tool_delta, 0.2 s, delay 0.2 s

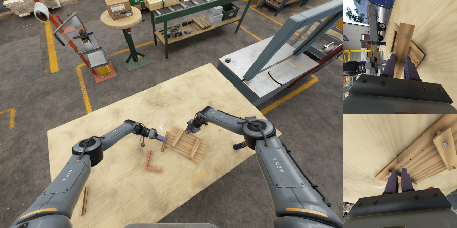R 126 873 268, -38 91 -17, 41 0 -91, 14. L -58 848 200, 88 40 -26, -39 91 12, 28. Base. Head 0 64. Camera 931, 0 90 44, 100 0 0

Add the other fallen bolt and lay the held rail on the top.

R503500506501500502500 L500500500500500500491 B500500500 E501500
